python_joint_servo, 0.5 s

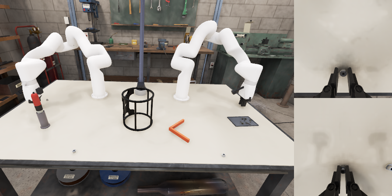R joints 42 -55 -100 135 -69 60 -102, 274 -681 32, 0 0 -100, -100 0 0, 10. L joints 44 -32 -121 131 -44 40 -135, 169 763 31, 0 0 -100, -100 0 0, 22. Camera 1145 40 559, -89 1 -46, 0 100 3
right.servo_j([0.732, -0.964, -1.743, 2.358, -1.211, 1.047, -1.775])
right.gripper.move(0.010)
left.servo_j([0.773, -0.553, -2.112, 2.287, -0.768, 0.705, -2.349])
left.gripper.move(0.022)

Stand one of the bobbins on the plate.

right.gripper.move(0.000)
left.gripper.move(0.000)
